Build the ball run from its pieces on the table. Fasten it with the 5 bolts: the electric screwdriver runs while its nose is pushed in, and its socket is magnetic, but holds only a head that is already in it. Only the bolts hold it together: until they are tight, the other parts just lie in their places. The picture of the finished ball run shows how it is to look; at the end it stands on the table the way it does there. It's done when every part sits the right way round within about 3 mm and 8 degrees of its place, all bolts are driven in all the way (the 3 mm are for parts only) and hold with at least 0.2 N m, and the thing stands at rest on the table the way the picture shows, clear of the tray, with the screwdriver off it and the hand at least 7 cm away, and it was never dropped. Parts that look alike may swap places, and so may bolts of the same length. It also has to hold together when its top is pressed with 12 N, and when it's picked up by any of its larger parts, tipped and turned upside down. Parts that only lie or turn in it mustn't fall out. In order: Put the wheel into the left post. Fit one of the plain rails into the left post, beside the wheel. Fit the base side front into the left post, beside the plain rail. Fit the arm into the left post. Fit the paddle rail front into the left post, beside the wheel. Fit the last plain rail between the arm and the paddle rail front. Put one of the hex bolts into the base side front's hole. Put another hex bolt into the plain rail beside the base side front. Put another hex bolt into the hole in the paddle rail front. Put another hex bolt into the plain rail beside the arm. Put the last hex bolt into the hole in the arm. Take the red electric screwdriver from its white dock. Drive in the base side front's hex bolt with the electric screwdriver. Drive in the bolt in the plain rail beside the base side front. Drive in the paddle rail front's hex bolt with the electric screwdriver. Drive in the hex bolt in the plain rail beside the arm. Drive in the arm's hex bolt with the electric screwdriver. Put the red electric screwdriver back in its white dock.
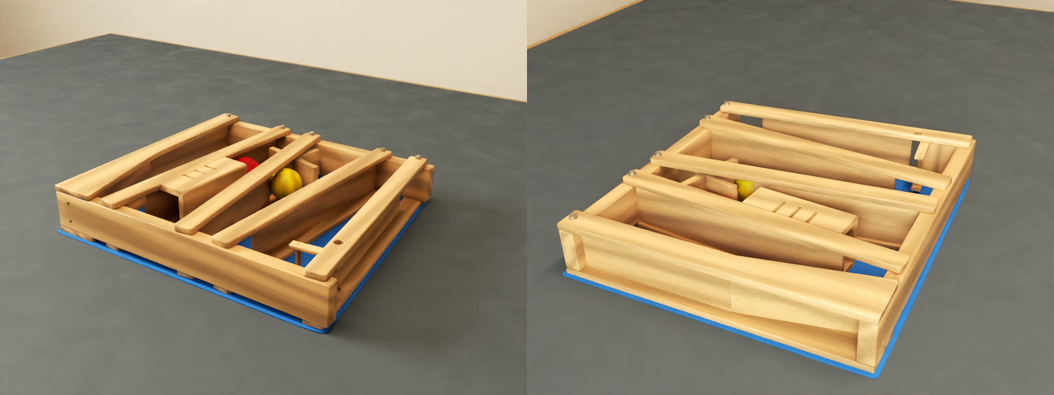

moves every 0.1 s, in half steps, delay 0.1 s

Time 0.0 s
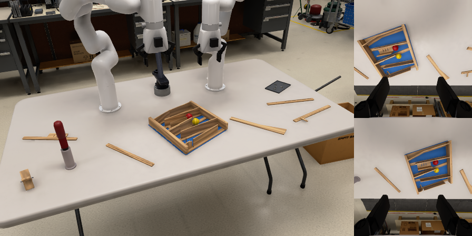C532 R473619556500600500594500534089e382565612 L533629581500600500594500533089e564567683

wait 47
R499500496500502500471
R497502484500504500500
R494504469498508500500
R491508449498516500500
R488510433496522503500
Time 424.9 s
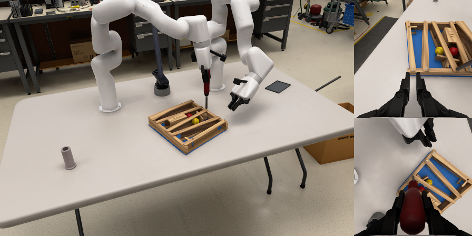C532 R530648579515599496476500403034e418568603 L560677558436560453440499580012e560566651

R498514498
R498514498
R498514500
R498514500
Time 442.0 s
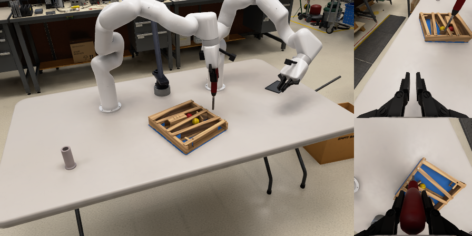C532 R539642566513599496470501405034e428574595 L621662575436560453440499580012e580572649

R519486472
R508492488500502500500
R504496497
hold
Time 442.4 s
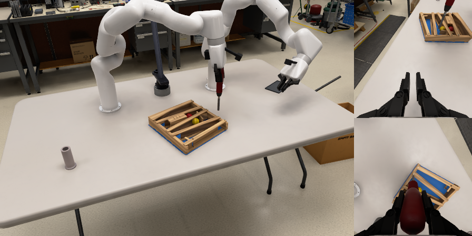C532 R543639560513599496467501406034e432577592 L621662575436560453440499580012e580572649

hold
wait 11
R500500500
R502504500
R502510500
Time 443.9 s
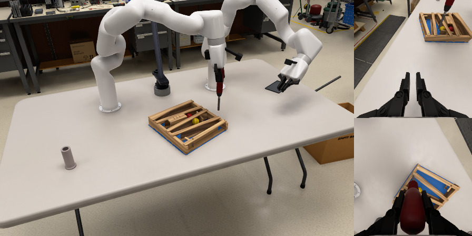C532 R544639559514599496467501406034e433577592 L621662575436560453440499580012e580572649

R502518500
R500522502
R500522500
R500516498
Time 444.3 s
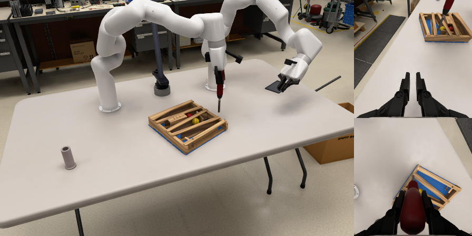C532 R544642559513599496467501406034e433578591 L621662575436560453440499580012e580572649

R500508498
R500506500
R500502502
R502500500
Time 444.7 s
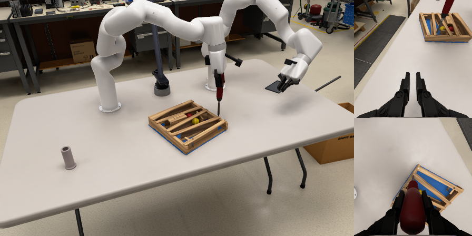C532 R544645559513599496467501406034e433578591 L621662575436560453440499580012e580572649

R502500500
R502500500
hold
R500500502
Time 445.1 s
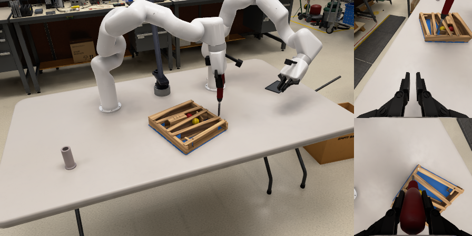C532 R544646559514599496467501406034e433578591 L621662575436560453440499580012e580572649

R498500500
R498500498
hold
R500502498
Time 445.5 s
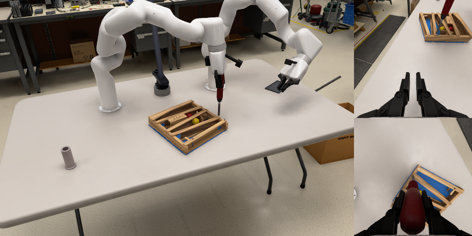C532 R544646559514599496467501406034e433578591 L621662575436560453440499580012e580572649

R500502500
R498502502
hold
hold
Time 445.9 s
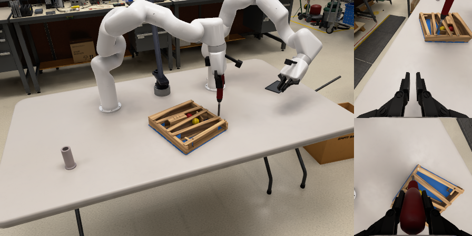C532 R544646559514599496467501406034e433578591 L621662575436560453440499580012e580572649

hold
hold
hold
R500502500
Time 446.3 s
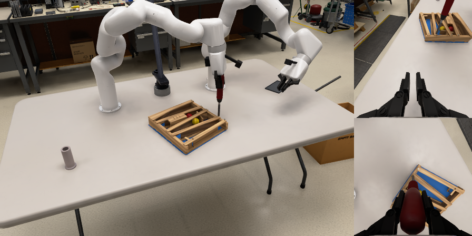C532 R544647559514599496467501406034e433578591 L621662575436560453440499580012e580572649

R500508502
R498512502
R499516504
R499518504
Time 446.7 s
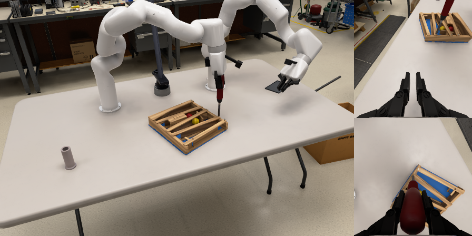C532 R544647559514599496467500406034e433578591 L621662575436560453440499580012e580572649

R499516504
R497516505
R495516505
R495518505
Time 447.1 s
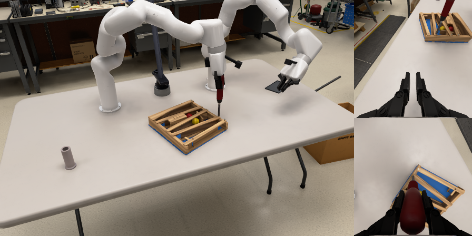C532 R544648560514599495466500406034e433578591 L621662575436560453440499580012e580572649

R494518503
hold
R494518501
R496518501
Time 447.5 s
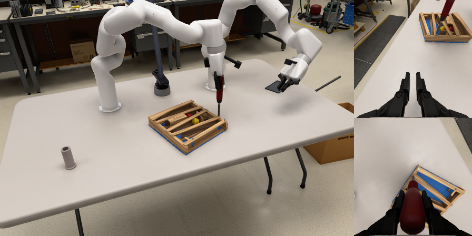C532 R544648560515599495467500406034e432577592 L621662575436560453440499580012e580572649

R496518499
R498520500
R498520500
R500518502
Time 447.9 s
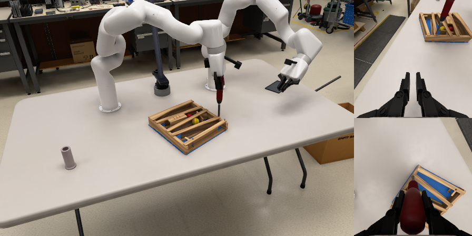C532 R544648559515599496467501406034e432577591 L621662575436560453440499580012e580572649

hold
R499520504
hold
R497520505
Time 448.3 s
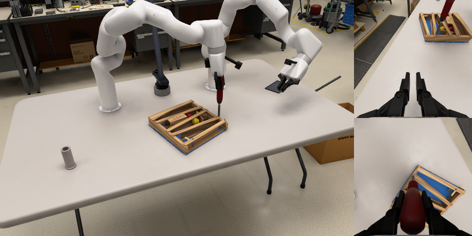C532 R544648560514599495466500406034e433578591 L621662575436560453440499580012e580572649

R496520503
hold
hold
R496520503
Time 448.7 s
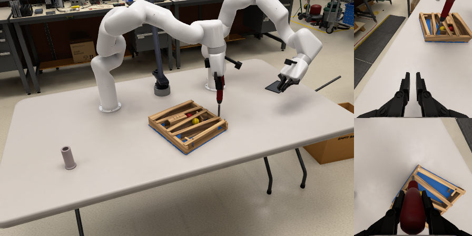C532 R544649560514599495467500406034e433578591 L621662575436560453440499580012e580572649

hold
hold
R496520503
hold
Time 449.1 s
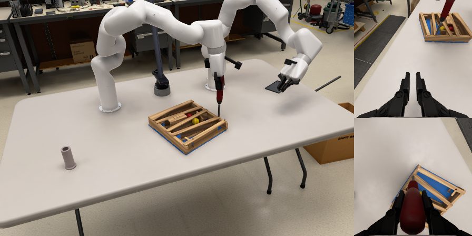C532 R544649560514599495467500406034e433578591 L621662575436560453440499580012e580572649

hold
R496520503
hold
hold
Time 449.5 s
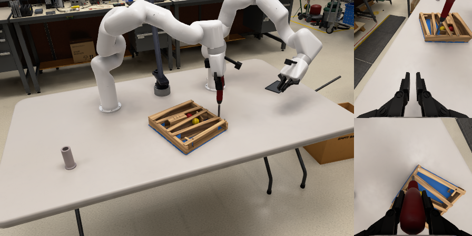C532 R544649560514599495467500406034e433577591 L621662575436560453440499580012e580572649

hold
R496520503
hold
hold
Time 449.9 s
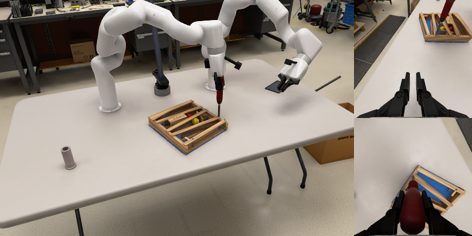C532 R544649560514599495467500406034e433577591 L621662575436560453440499580012e580572649

hold
R496520503
hold
hold
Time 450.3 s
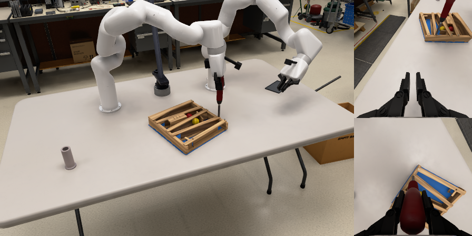C532 R544649560514599495467500406034e433577591 L621662575436560453440499580012e580572649

hold
R496520503
hold
hold
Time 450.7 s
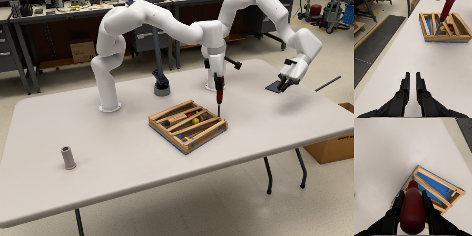C532 R544649560515599495467500406034e433577591 L621662575436560453440499580012e580572649

hold
hold
hold
hold
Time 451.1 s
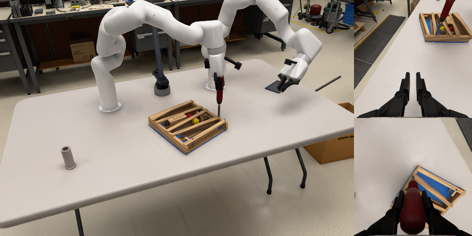C532 R544649560515599495467500406034e433577591 L621662575436560453440499580012e580572649

hold
hold
hold
hold
hold
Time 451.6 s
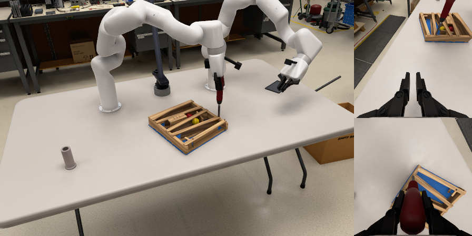C532 R544649560515599495467500406034e433577591 L621662575436560453440499580012e580572649

hold
R498516502
R498508500
R500500500
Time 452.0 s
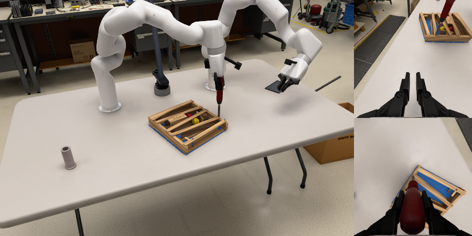C532 R544649560514599495467500406034e433577591 L621662575436560453440499580012e580572649

R502496500
R504494499
R502490500
R500488500
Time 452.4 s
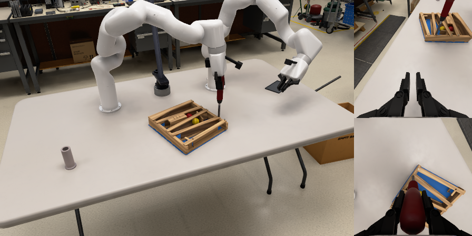C532 R544648559513599496467501406034e434578591 L621662575436560453440499580012e580572649

R500486500
hold
hold
hold
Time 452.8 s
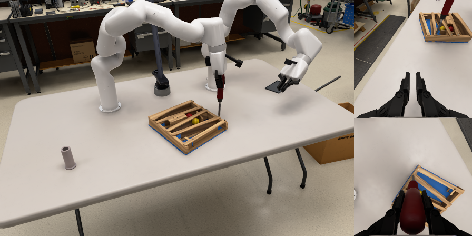C532 R544646559514599496467501406034e433578591 L621662575436560453440499580012e580572649

hold
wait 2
R500498500
R500496500
R500488500
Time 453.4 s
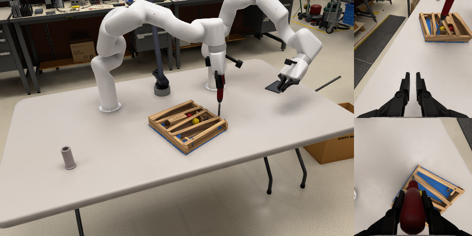C532 R544647559514599496467501406034e433578591 L621662575436560453440499580012e580572649

R502478500
R507478495
R510484488500502500500
R514488477
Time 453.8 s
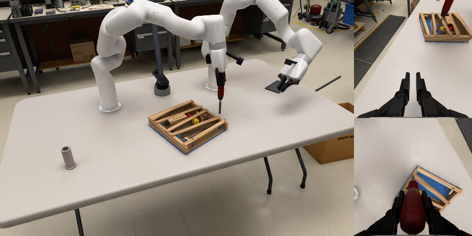C532 R545643559514599496467501406034e434578591 L621662575436560453440499580012e580572649

R519482470500504498500
R521480470
R518486474498502500500
R513488483498502500500
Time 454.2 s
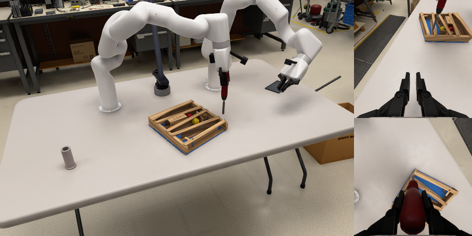C532 R549640553514599496465501407034e438582588 L621662575436560453440499580012e580572650

R507490493
R504496497
hold
R500498500
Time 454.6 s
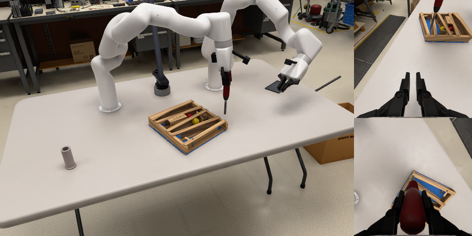C532 R550639551514599495464500407034e440585588 L621662575436560453440499580012e580572649

hold
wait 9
R500502500
R500508500
R500516500
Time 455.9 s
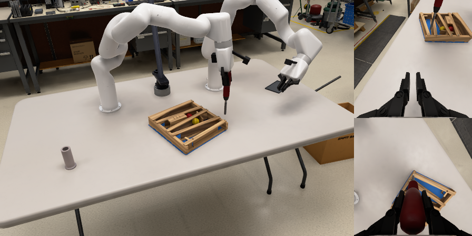C532 R550640551514599495464500407034e440585588 L621662575436560453440499580012e580572649

R498520500
R498520498
R498514498
R500508498
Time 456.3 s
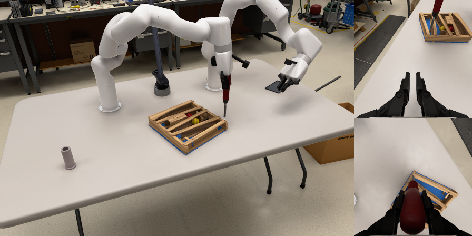C532 R550644551514599495464500407034e440584587 L621662575436560453440499580012e580572649

R500506500
hold
hold
R500500500
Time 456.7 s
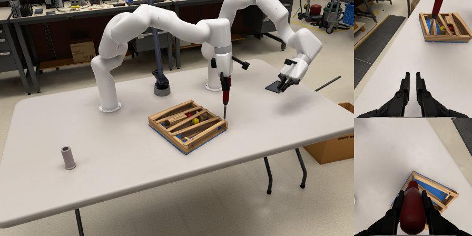C532 R550646551514599495464500407034e440584587 L621662575436560453440499580012e580572649

R502500502
R501500504
hold
R498498500
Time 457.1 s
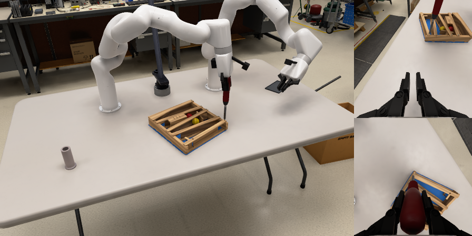C532 R550646552514599495464500407034e440584587 L621662575436560453440499580012e580572649

R498500498
R499502496
hold
R500502500
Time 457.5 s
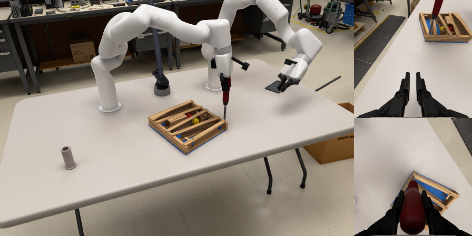C532 R550646551514599495464500407034e440584587 L621662575436560453440499580012e580572649

R498504502
hold
hold
hold
hold
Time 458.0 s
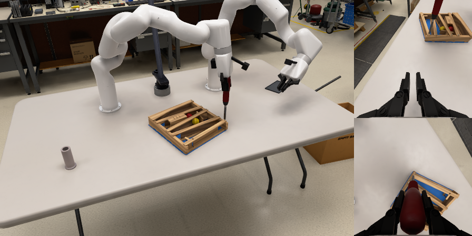C532 R550646551514599495464500407034e440584587 L621662575436560453440499580012e580572649

hold
R498506502
R498510502
R498512502
R498512502
R499514504
